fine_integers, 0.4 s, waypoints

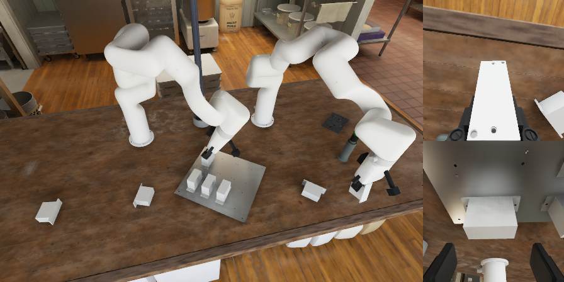R 304 -22 864, -28 -35 -90, 78 -63 1, 83. L 607 504 862, 0 -1 -100, 14 -99 1, 32. Camera 989 -171 1624, -68 16 -71, 22 98 0
30371,-2229,86373,26011,12339,-6030,8316,60653,50363,86187,31256,2134,27,3236

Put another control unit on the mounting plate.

32925,-4822,88023,29459,7807,-3911,8900,58191,41385,87185,30946,5095,-60,144
